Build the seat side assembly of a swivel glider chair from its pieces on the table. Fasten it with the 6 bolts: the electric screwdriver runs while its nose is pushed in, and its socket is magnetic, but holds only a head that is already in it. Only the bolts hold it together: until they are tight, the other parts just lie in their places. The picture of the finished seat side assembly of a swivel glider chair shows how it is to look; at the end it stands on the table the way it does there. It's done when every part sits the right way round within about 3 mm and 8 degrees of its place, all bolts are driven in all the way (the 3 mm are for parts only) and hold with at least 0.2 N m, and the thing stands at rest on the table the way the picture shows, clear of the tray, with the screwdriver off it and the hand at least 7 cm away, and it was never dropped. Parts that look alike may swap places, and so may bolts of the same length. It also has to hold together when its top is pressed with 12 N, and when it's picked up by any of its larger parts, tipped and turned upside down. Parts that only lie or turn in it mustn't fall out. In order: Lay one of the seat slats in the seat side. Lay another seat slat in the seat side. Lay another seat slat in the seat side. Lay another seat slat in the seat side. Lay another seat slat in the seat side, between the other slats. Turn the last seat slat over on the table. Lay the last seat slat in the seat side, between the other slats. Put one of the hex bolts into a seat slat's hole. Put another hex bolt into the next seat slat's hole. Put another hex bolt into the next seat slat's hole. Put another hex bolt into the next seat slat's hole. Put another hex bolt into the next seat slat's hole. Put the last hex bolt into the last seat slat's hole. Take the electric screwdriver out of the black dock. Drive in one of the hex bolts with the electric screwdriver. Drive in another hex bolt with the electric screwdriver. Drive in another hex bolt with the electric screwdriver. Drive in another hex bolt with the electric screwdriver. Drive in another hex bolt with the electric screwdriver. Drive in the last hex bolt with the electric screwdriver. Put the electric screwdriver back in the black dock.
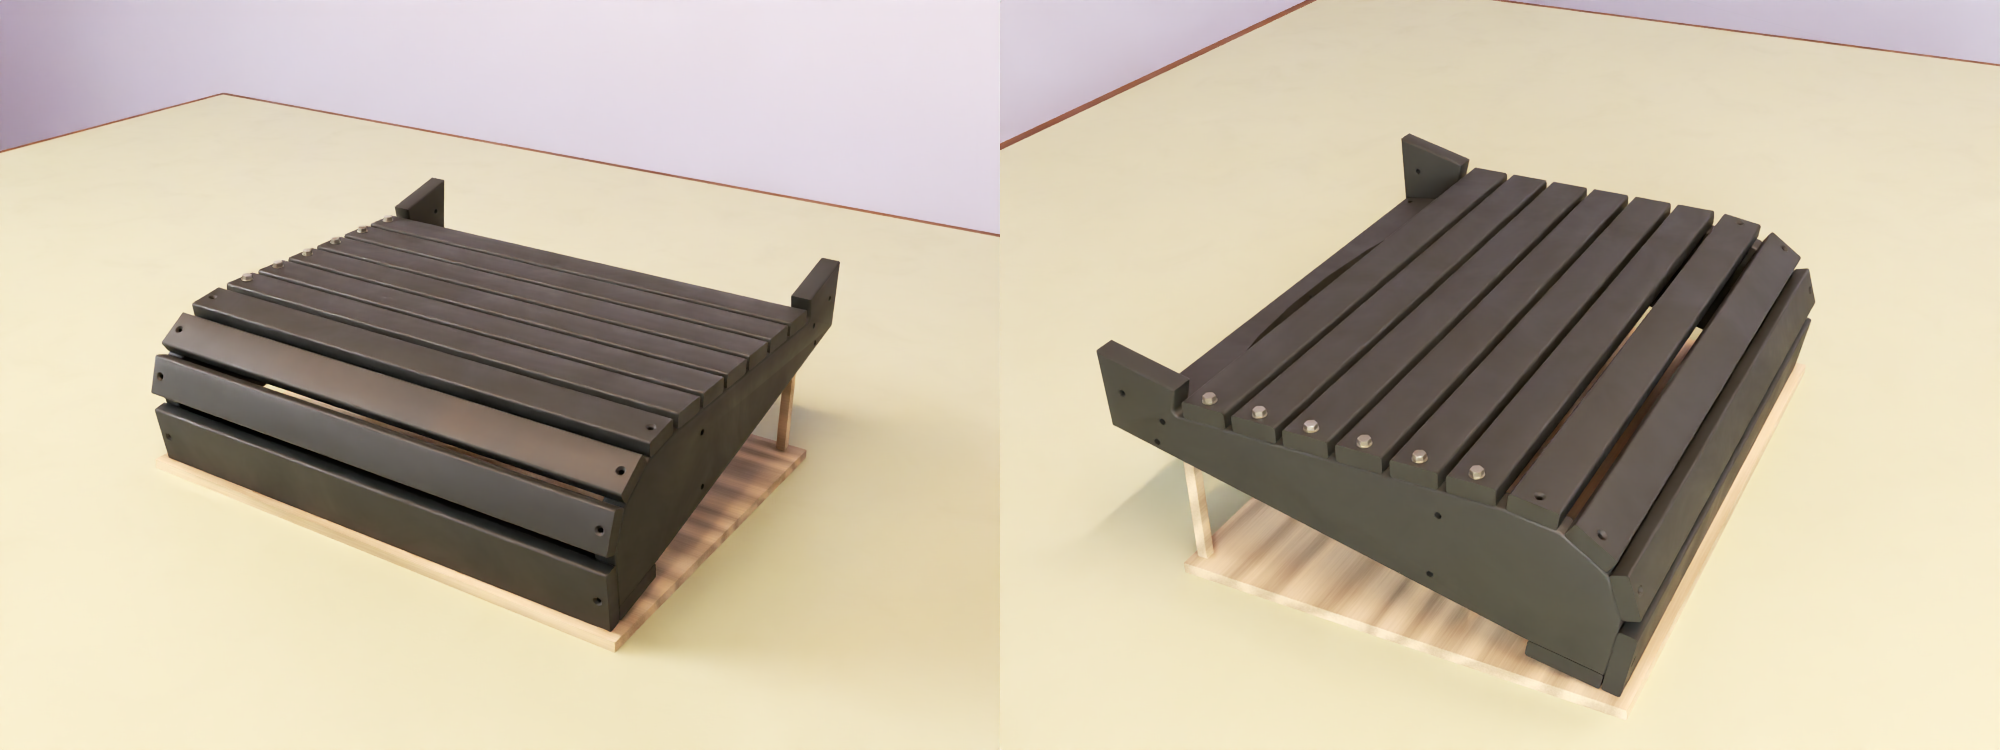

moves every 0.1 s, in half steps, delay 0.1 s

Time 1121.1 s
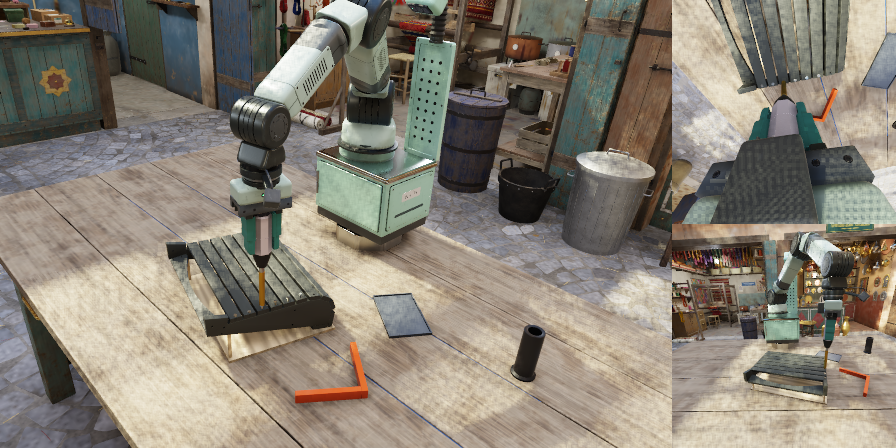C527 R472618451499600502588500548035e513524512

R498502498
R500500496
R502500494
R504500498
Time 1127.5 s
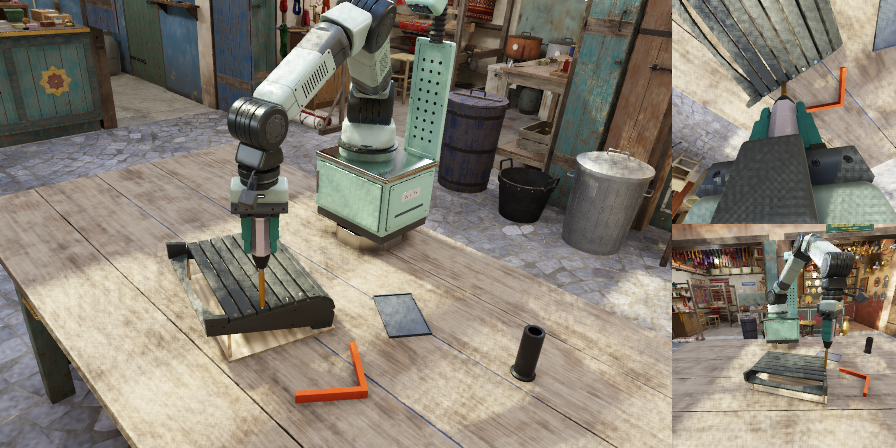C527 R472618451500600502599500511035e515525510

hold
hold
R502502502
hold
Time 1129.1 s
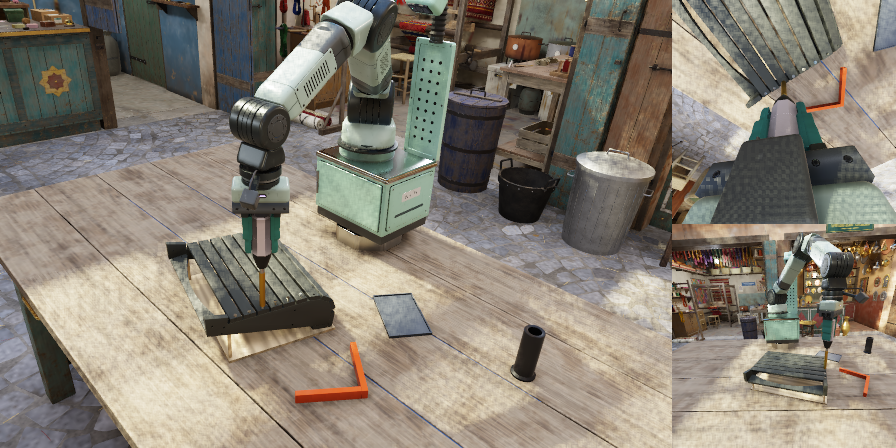C527 R472618451499600502599501511035e515525510

R500504500
R500506500
R500506502
R500506502
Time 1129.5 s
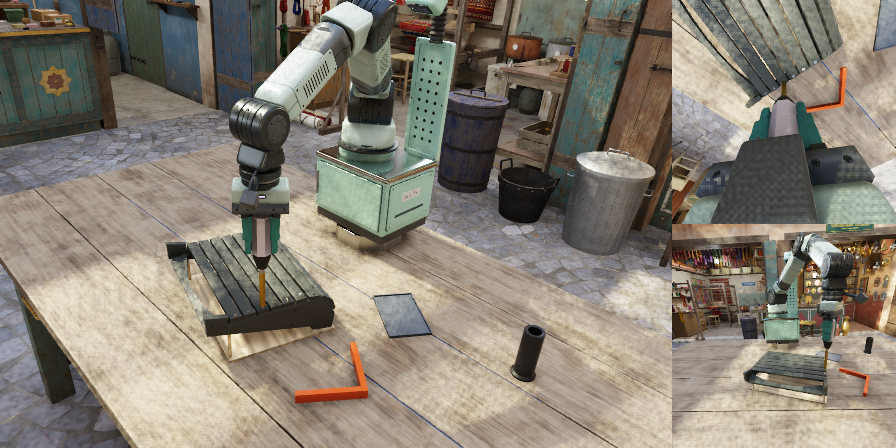C527 R472619451499600502599501511035e515525510

hold
R500506502
hold
R500508502
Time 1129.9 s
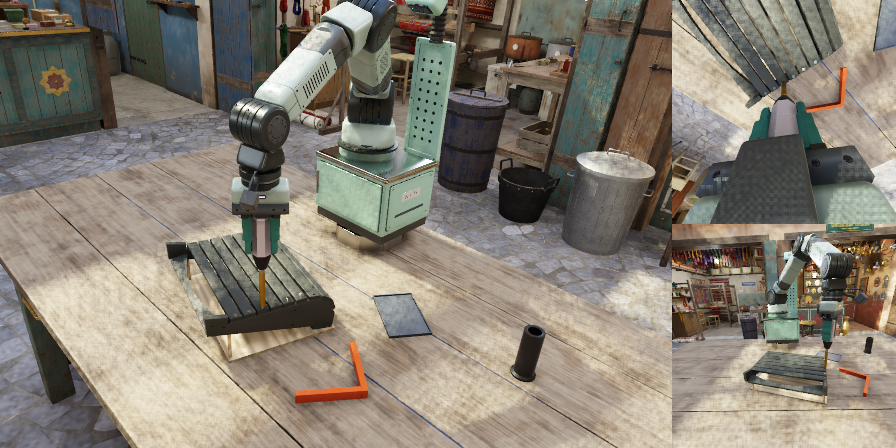C527 R472619451499600502599501512035e515525510

hold
hold
hold
hold
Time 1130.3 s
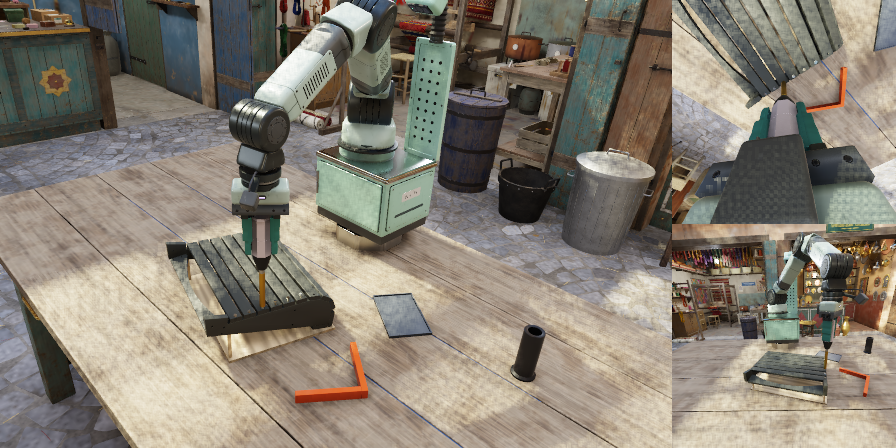C527 R472619451499600502599501512035e515525510

hold
R500508502
hold
hold
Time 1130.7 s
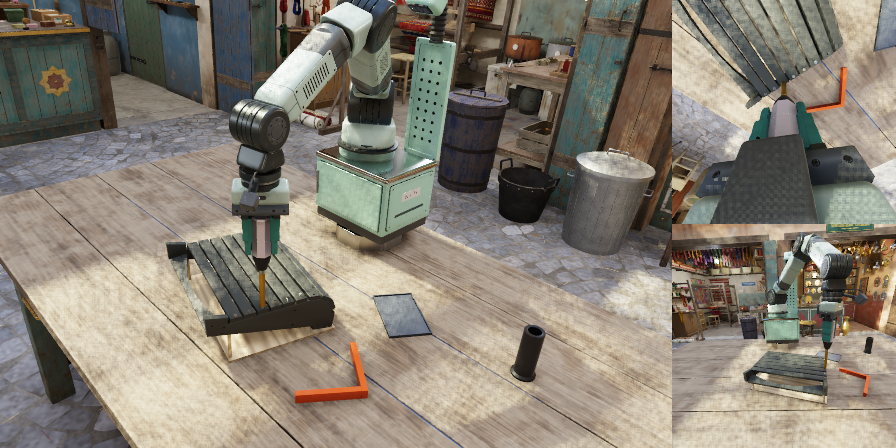C527 R472619451499600502599501512035e515525510

hold
hold
hold
hold
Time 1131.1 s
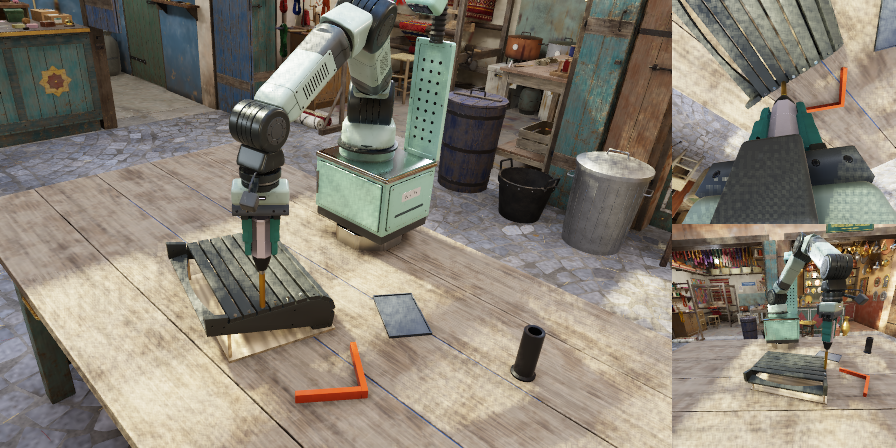C527 R472619451499600502599501512035e515525510

hold
hold
hold
hold
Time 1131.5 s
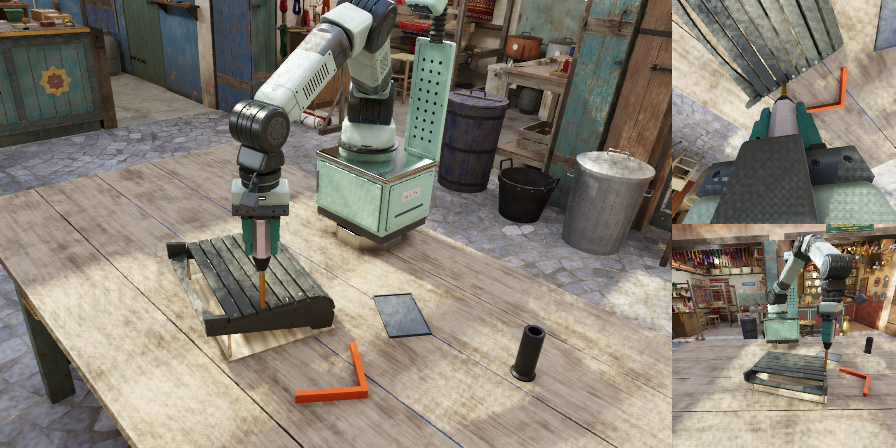C527 R472619451499600502599501512035e515525510

hold
R500506500
hold
R500508502
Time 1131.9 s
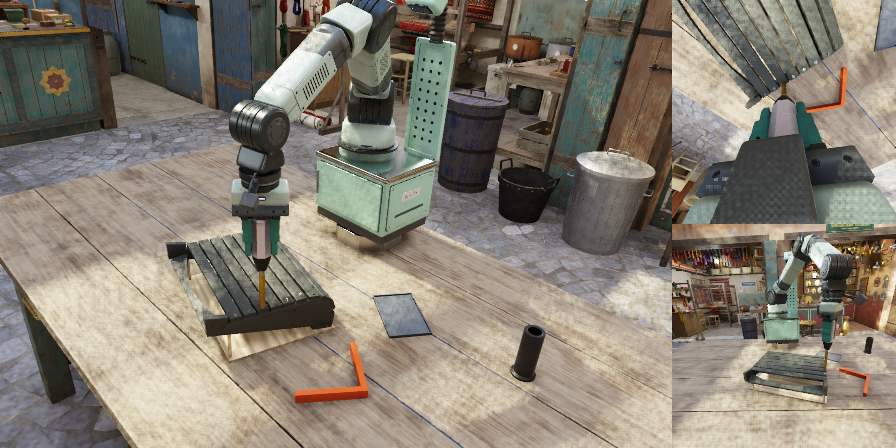C527 R472620451499600502599501512035e515526510

hold
hold
hold
hold
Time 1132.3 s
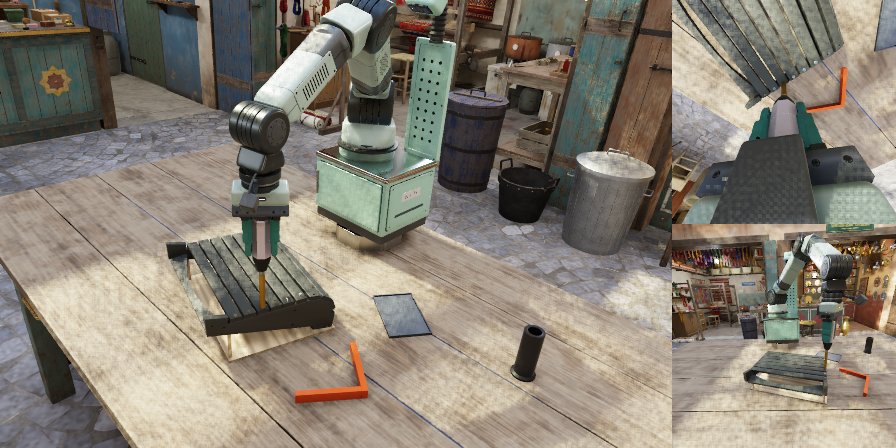C527 R472620451499600502599501512035e515526510

hold
hold
hold
R500508500
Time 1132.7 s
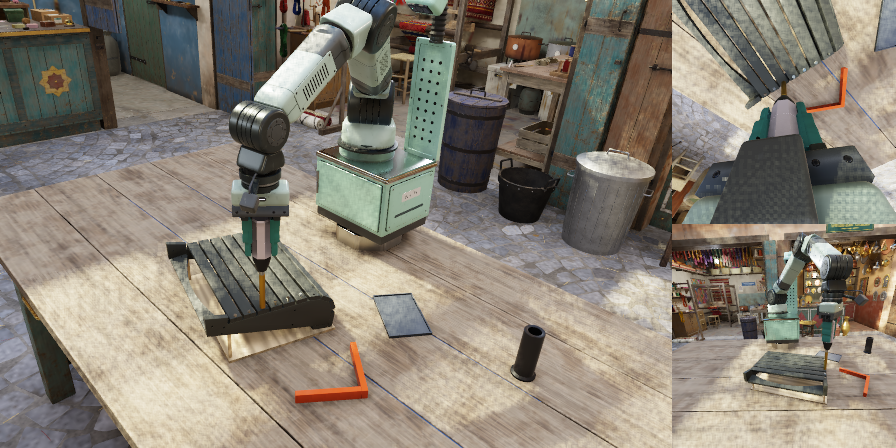C527 R472620451499600502599501512035e515526510

hold
R500506502
hold
hold
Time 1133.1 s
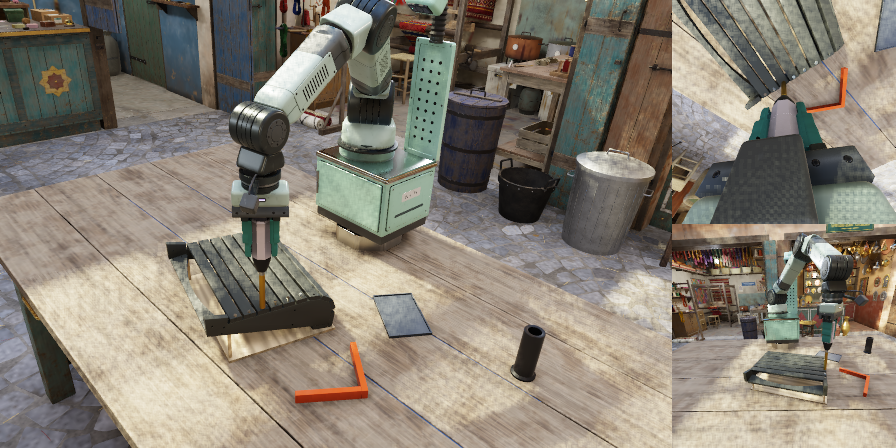C527 R472620451499600502599501512035e515526510

hold
hold
R500508500
hold
